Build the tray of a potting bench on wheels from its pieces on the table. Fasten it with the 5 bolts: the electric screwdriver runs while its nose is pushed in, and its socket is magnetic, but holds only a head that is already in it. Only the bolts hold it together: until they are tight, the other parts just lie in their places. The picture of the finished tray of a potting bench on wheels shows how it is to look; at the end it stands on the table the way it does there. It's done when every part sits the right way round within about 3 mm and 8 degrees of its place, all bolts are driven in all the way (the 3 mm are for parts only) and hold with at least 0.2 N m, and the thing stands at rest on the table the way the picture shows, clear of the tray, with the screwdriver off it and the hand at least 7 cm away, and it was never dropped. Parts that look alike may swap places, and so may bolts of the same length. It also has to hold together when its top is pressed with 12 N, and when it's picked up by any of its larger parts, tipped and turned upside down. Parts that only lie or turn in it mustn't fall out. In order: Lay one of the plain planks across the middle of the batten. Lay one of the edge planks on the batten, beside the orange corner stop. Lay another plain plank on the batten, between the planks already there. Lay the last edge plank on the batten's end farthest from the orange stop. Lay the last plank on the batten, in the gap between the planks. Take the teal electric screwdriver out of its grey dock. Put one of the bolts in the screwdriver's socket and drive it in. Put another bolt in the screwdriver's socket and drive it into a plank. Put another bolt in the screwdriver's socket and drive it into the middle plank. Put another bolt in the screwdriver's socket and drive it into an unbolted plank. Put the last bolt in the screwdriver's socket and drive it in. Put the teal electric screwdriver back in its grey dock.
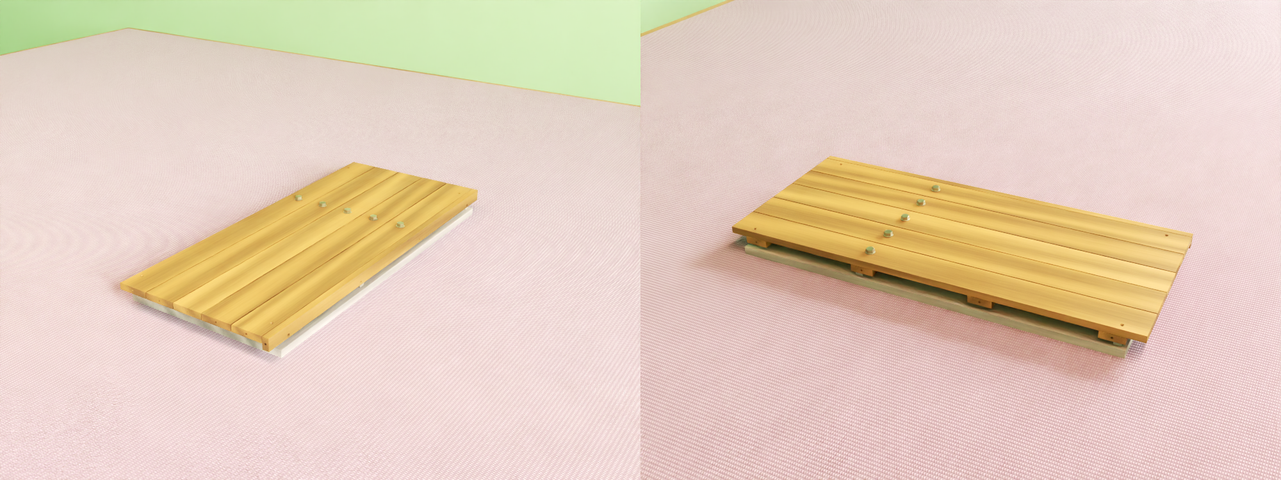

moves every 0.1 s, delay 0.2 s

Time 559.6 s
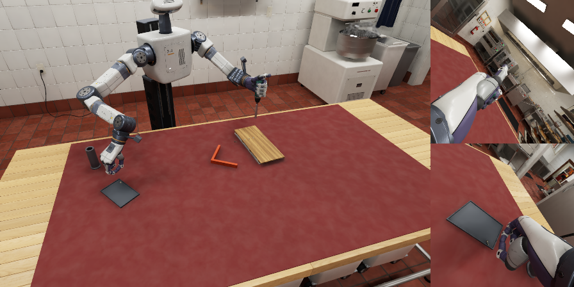C536 R385691460499600500445499416000t517539606i520550607m507545563r490543556l478542551e339639539 L543622524479495402402506520000t566405579i522455577m505458576r489461575l471455576e528658651

R504495497500467499500
R505496497500466500500
R505498497500467499500
R505500496500467499500
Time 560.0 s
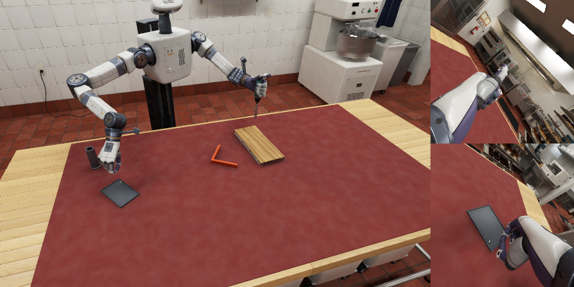C536 R386689459499600500481500402000t517539606i520550607m507545563r490543556l478542551e331623541 L543621524479495402402507520000t566405579i522455577m505458576r489461575l471455576e528658651

R504501495500468499500
R503501495500468499500
R502502495500469500500
R501503495500469500500
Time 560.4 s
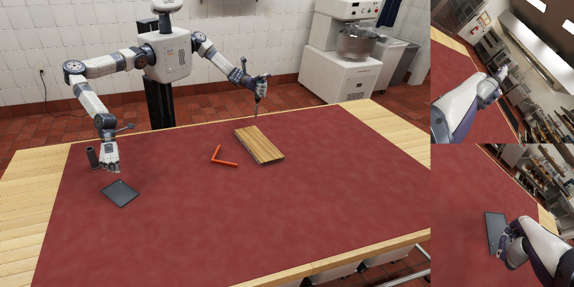C536 R389689458499600500531500405000t517539606i520550607m507545563r490543556l478542551e331609540 L543622524480495402402506520000t566405579i522455577m505458576r489461575l471455576e528658651

R501505495500467500500
R502505495500466500500
R502507496500466500500
R502507496500466500500
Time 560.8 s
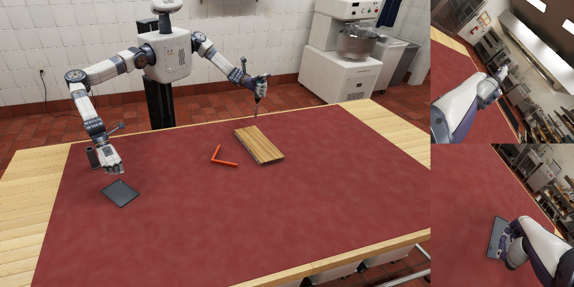C536 R389690456499600500567501426000t517539606i520550607m507545563r490543556l478542551e331624541 L543622524479495402402506520000t566405579i522455577m505458576r489461575l471455576e528658651

R502507496499468500500
R502507496499470500500
R501507497500474500500
R501507497500479500500
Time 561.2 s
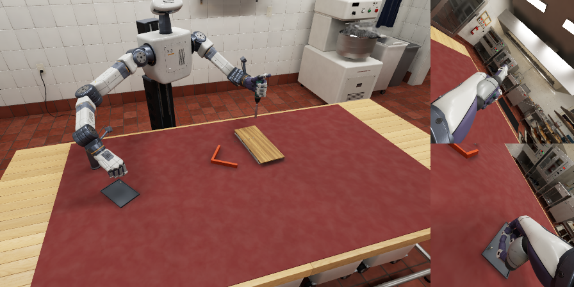C536 R390692455500600500593500463000t517539606i520550607m507545563r490543556l478542551e341639537 L543622524480495402402506520000t566405579i522455577m505458576r489461575l471455576e528658651

R500510496500486501500
R499513495500492501500
R500514494500496501500
R500513495
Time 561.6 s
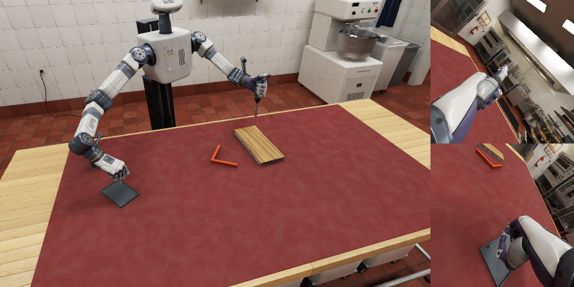C536 R391695453500600500600500492000t517539606i520550607m507545563r490543556l478542551e355642531 L543622524480495402402506520000t566405579i522455577m505458576r489461575l471455576e528658651

R500509497
hold
hold
hold
